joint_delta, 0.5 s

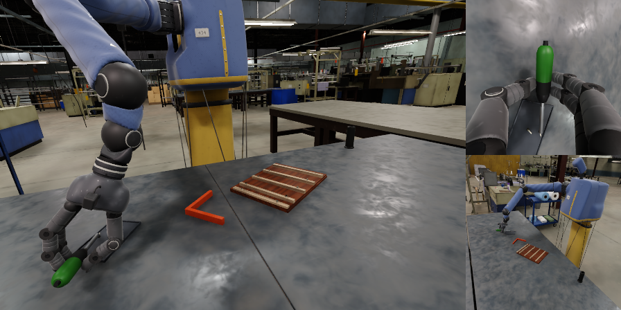R joints 86 34 -125 72 -63 -22 -132, 905 -499 57, 20 -46 -86, -14 -88 44, 23, tips 0 -23 176, 15 22 177, -15 23 177. Torso joints 843. Base. Camera 1343 -292 374, -91 27 -31, 30 95 -6

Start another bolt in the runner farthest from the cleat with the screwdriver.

R494498499495505499499485t500525489i500481493m500482494
